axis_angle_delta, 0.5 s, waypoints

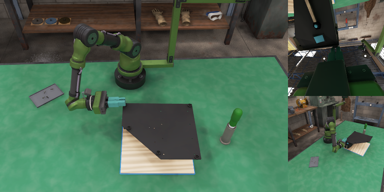R 295 -43 150, 10 99 10, -99 10 0, 6. Camera 1041 -29 1005, -67 7 -74, 8 100 3

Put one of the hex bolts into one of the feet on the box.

position: -0.2 0.2 -0.2; gripper: 0.0
